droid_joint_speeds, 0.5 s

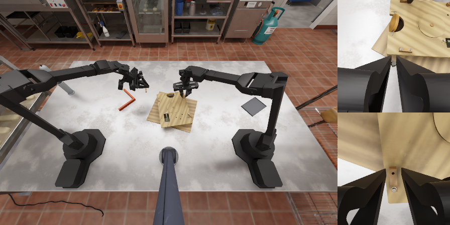R joints 49 31 79 0 70 -140, 383 -102 813, 1 1 -100, -16 99 1, 20. L joints 34 8 106 42 45 -72, 387 132 899, 9 -64 -77, -99 -16 2, 6. Head 0 60. Camera -93 0 1412, 50 0 -87, 0 -100 0

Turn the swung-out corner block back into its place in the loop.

[0.00, 0.00, -0.03, 0.00, 0.05, 0.00, 0.71, 0.00, 0.00, 0.00, 0.00, 0.00, 0.00, 1.00, 0.00, 0.00]
